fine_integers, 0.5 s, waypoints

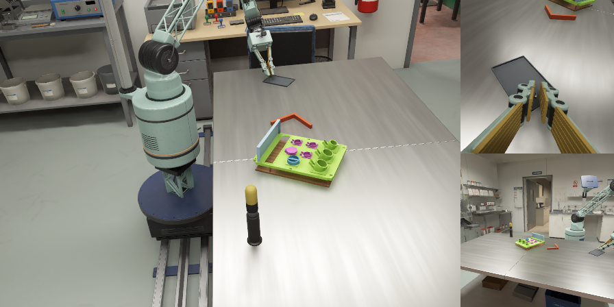R 539 -297 796, -53 -57 -63, -74 68 0, 11. Base. Camera -1257 -1310 1708, 66 49 -57, 55 -83 -9
53898,-29740,79577,9200,-20923,4384,1069,0,0,0

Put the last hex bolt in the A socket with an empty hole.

53897,-29729,78931,9113,-21016,4364,1069,-16,-10,-2
